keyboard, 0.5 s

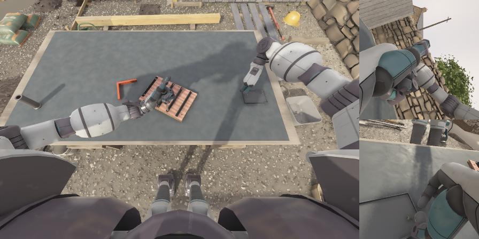R 426 693 474, 11 98 -14, -66 -3 -75, 0, tips 24 44 133, 27 73 135, 9 54 93. L -11 504 307, 85 -32 -42, -42 8 -90, 0, tips 84 -118 98, 32 -44 81, 7 -42 72. Base. Head 0 68. Camera 726, 0 93 38, 100 0 0

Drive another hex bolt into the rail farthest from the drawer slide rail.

R> f11
